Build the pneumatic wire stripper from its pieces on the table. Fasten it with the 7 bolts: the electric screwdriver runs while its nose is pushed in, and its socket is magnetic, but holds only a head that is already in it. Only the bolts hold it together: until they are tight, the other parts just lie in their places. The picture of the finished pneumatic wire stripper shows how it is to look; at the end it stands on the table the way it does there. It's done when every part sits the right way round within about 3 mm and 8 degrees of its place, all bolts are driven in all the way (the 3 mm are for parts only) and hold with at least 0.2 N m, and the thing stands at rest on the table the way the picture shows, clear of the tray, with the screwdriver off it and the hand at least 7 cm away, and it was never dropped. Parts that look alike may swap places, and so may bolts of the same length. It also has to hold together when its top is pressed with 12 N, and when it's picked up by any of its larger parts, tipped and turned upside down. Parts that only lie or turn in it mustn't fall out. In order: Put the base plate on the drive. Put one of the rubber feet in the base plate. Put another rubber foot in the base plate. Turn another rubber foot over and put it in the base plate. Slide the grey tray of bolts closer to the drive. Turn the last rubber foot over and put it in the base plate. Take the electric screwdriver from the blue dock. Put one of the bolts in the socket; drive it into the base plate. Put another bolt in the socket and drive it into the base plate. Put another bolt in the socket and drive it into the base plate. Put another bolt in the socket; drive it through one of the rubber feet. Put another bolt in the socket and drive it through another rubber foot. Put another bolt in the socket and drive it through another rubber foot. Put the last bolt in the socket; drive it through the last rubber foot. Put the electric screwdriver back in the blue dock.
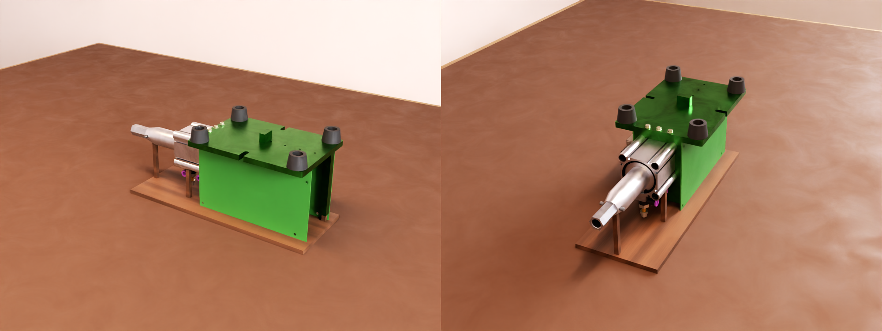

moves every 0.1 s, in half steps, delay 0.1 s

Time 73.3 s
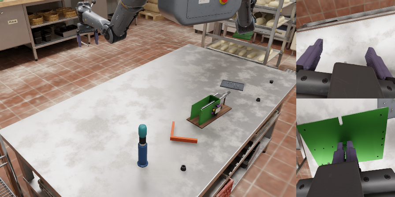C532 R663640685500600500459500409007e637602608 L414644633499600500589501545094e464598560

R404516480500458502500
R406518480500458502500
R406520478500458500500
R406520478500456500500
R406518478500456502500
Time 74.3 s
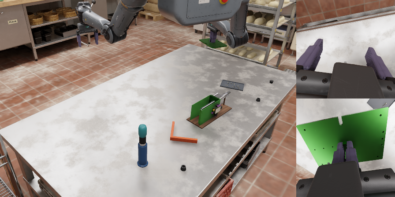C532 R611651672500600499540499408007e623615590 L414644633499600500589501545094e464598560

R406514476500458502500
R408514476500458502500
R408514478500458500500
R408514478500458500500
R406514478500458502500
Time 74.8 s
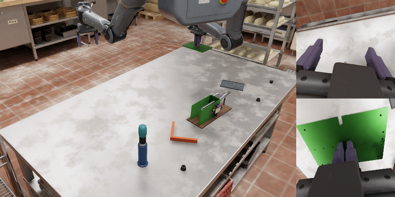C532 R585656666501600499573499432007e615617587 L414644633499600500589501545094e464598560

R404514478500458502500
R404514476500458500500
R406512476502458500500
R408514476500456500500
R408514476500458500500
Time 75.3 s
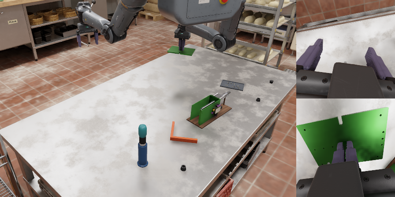C532 R558660660501600500595499467007e605618586 L414644633499600500589501545094e464598560

R406512478500458502500
R404514478500458502500
R404514478500458500500
R408516478500458500500
R414516481500460502500
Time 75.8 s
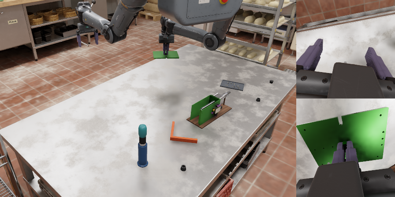C532 R532665653501600500600499508007e591616588 L414644633499600500589501545094e464598560

R420514481500464502500
R429510484500468500500
R445508488500476500500
R463504492500484500500
R480502496502490500500
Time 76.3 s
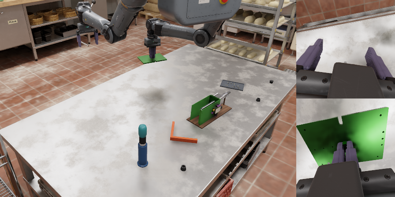C532 R511669649501600500592499540007e579612590 L414644633499600500589501545094e464598560

R492498499
hold
R500498500
hold
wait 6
B498499501
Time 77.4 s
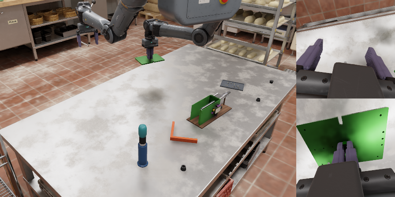C532 R508670648501600500590499544007e577612590 L414644633499600500589501545094e464598560

B492498502
B484497505
B475495508
B468492510
B461490512
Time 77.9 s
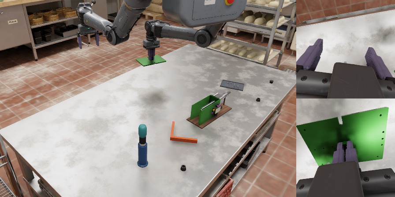C532 R511670641501600500589499546007e580612585 L418643624499600500589501546094e468598553

B455489514
B449488516
B444486517
B440485519
B437484520
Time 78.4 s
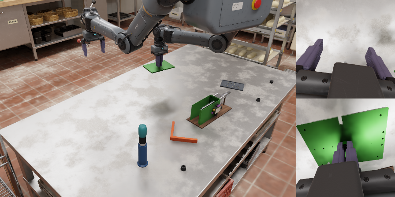C532 R524670617501600501586499551007e595612567 L431643594499600500586501552094e484598528

B435484520
B433484521
B433483521
B434483521
B435484520
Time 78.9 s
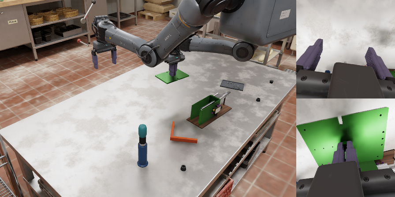C532 R543670585501600501582499558007e617612542 L452644556499600500581501558094e510598495

B437485519
B441486519
R500498502 B445486518
B450487516
B456489513
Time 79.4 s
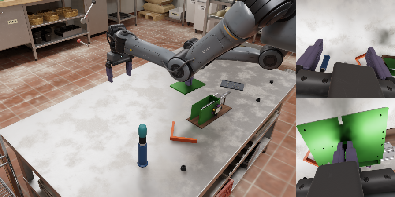C532 R562670559501600501577499563007e640612520 L474644523499600500577501564094e536598465

B463492511
B470493509
B477495507
B485496505
B493498503
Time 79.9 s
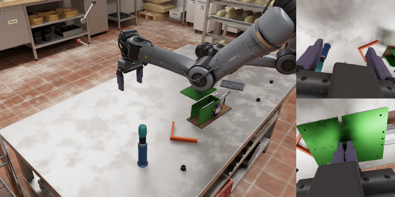C532 R573670546501600501575499566007e653612509 L486644506499600500574501567094e552598450

hold
hold
hold
hold
hold
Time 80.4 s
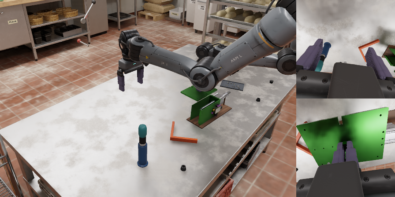C532 R573670545501600501575499566007e654612508 L486644506499600500574501567094e553598448

hold
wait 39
R502504498 L506504499500498500460
R509516493 L519512494500496500460
R513530489500502500500 L538526486500494500460
R509540495 L556540480500490500500
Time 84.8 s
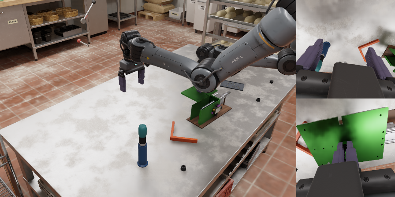C532 R574673544501600501575499566007e656613507 L489645505499600500573501569090e558601446

R502538498 L567550475500488500463
R500528500 L569552471500486500500
R500516500 L572554469500484500500
L574556470500484500500
L570558463500486500500
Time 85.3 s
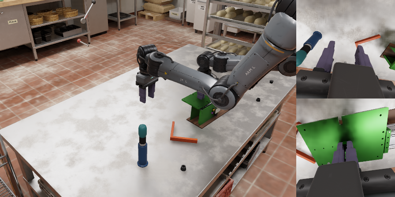C532 R575681544501600501575499566007e655612506 L506658498498600500564501577046e571611438

L565558457500486498500
L562558448500484498500
L560558444500484500500
L557558442500484500500
L551558439500486500500
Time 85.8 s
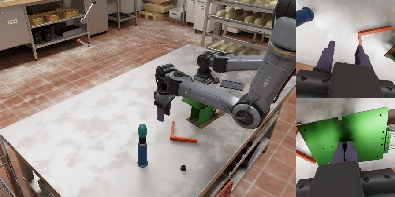C532 R575681544501600501575499566007e655612506 L524674485499600500552501585046e588619422

L545556436500486500500
L542556428500484500500
L538554426500484500500
L534554425500486500500
L529550435500488500500
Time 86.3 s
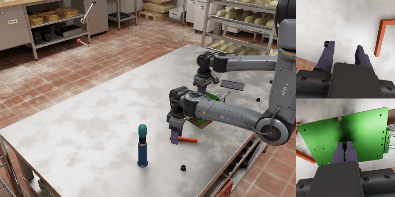C532 R575681544501600501575499566007e655612506 L537690466499600500539501592046e601619405

L526542444500490500500
L522530460500492500500
L515518471500494500500
L508510483500496500500
L503504494
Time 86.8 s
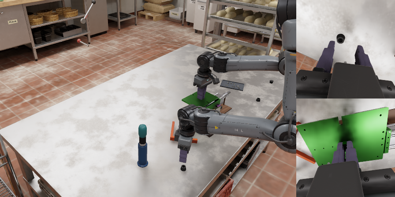C532 R575681544501600501575499566007e655612506 L543700452499600500531501595046e608617396

hold
hold
hold
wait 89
R502500500
R512500499
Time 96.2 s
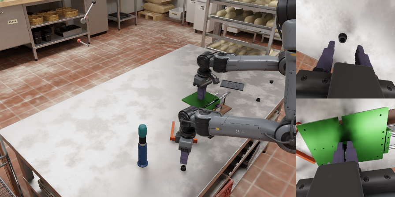C532 R575681544501600501575499566007e655612506 L544700452499600500530501595046e609617395

R523502496500498502500
R527502495
R527502495
R525502497500498500500
R523504496
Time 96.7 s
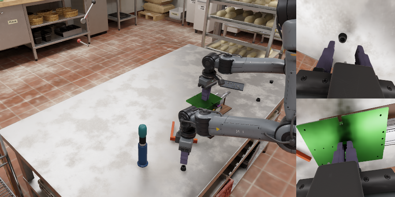C532 R581682542500600500575500567007e661615504 L544700452499600500530501595046e609617395

R514504498
R504506498
R498506502
R498504502
R500504500
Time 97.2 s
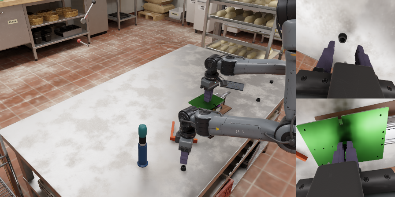C532 R584684542500600500574500567007e664616502 L544700452499600500530500595046e609617395

L500500500
R500504498
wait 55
R500506498500500500522
hold
hold
hold
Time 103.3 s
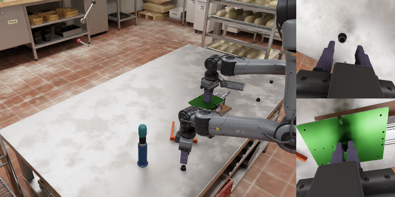C532 R584685542500600501574500567018e664616502 L544700452499600500530500595046e609617395

hold
hold
R500498502 L500502500
R500486502 L498514496
R500470502 L497524492e485500494
R500458500 L497534492
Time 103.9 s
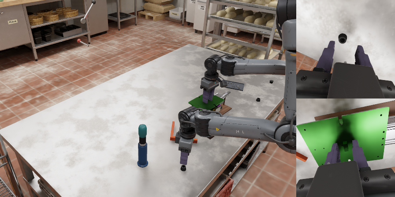C532 R584684542500600501574500567029e664616503 L544702451499600500530501595046e608617395

R498456500 L497538492
R498464500 L499534494
R500476502 L500526496
R500488500 L500520498
L500516500
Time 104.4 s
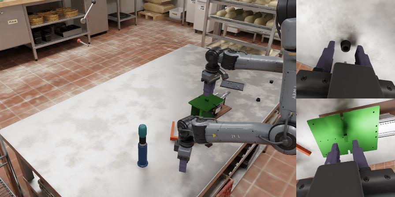C532 R583674542500600501574500567029e665616504 L543711449499600500530501595046e604617394

hold
hold
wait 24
L500500500500500500460
L500500500500500500460
L500500500500500500460
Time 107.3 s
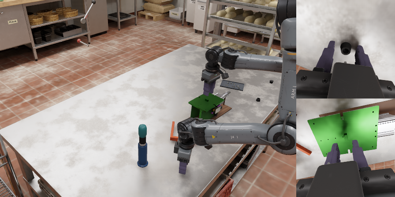C532 R583673542500600501574500567029e665616504 L543713449499600500530501595046e603618394

hold
L500500500500500500468
hold
R502500500500500500516
R513500505 L502486500
R529500513500502500500 L502470502
